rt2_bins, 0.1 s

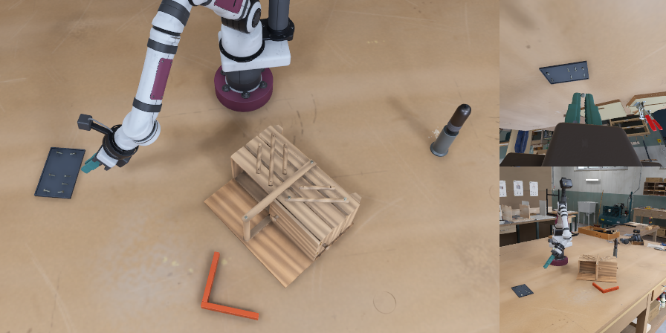R 305 -392 162, -16 -65 -74, 91 -39 15, 6. Camera 879 -82 1090, -49 5 -87, 13 99 -1

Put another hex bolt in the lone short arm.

0 135 145 132 136 122 123 243
